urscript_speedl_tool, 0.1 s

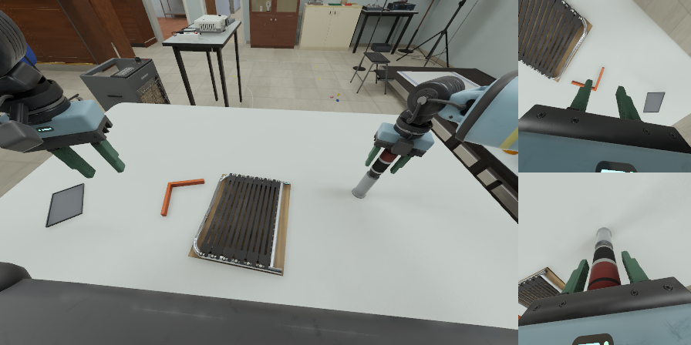R 367 382 353, -1 100 -3, 91 0 -42, 60. L -305 252 225, 1 100 0, -96 0 -26, 44. Base. Head 5 50. Camera 539, 0 76 65, 100 0 0

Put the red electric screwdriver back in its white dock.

speedl(in_tool([-0.003, 0.000, -0.100, 0.00, 0.00, 0.00]), a=5) # right
rq_move(117) # right
speedl(in_tool([0.000, 0.000, 0.000, 0.00, 0.00, 0.00]), a=5) # left
rq_move(154) # left
set_base([0.000, 0.000, 0.00])
set_head([0.00, 0.00])
